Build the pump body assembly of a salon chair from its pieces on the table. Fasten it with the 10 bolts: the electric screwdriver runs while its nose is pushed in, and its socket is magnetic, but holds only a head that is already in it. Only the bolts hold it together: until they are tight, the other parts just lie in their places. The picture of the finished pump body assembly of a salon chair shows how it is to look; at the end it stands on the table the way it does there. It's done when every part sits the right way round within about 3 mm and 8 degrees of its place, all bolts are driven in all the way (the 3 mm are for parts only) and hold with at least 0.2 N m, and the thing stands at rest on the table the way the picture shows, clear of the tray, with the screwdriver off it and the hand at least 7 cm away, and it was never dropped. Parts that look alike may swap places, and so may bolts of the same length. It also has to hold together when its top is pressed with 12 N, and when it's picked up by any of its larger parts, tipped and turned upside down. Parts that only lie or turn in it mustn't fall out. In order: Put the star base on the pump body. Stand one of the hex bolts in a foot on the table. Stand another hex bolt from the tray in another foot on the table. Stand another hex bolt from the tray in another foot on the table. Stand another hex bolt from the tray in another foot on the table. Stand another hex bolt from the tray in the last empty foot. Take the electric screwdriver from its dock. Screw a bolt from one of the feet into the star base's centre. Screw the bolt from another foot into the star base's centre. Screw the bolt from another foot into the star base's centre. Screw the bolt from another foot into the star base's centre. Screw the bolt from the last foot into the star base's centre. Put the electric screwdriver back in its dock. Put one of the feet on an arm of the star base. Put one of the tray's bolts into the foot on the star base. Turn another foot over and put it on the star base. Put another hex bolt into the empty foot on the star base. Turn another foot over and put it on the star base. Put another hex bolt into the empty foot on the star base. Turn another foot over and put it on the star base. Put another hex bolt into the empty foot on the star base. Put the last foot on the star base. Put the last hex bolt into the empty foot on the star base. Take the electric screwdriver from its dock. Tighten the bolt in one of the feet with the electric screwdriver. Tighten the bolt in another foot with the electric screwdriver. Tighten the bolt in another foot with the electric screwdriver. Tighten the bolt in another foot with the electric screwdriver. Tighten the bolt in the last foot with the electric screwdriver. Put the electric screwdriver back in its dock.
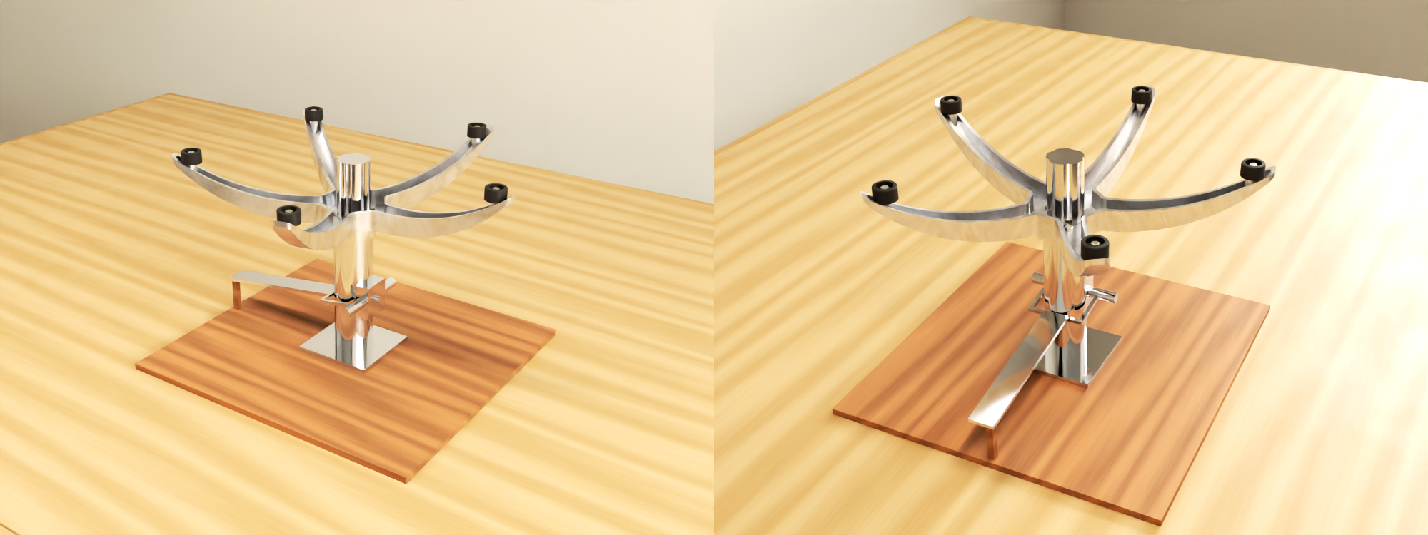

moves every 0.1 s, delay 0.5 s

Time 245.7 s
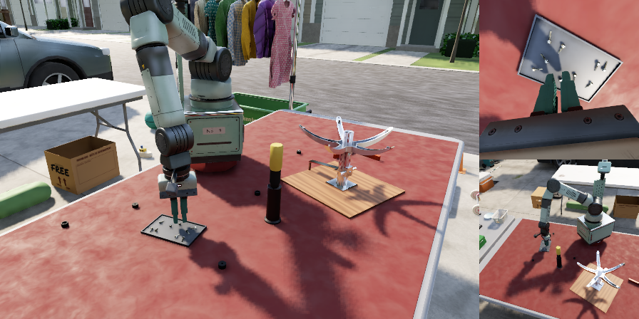C523 R461628449500600500402500478012e444495480

R500504500
R500504500
R500505500
R500505501
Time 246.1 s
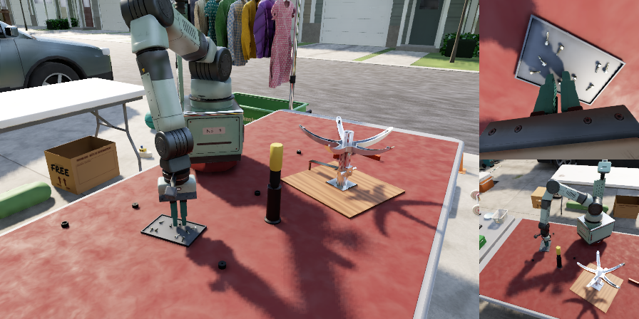C523 R460630450500600500402500480012e444497479

R500504501
R500502500
R500500500
hold
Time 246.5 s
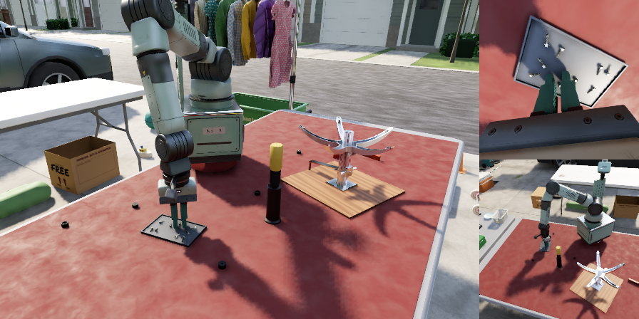C523 R460632449500600500402500480012e444498478

hold
hold
hold
hold
hold
R500500500500500500488
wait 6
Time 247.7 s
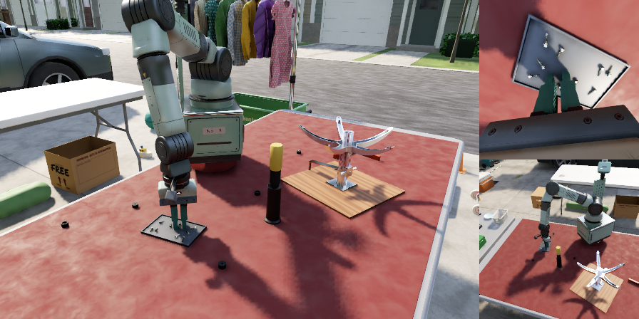C523 R460633449500600500402500480012e445499478

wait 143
R500496500
R501493500500501500500
R502490501501503500500
R503489502502505500500
R505488503503509501500
R508489505504513502500
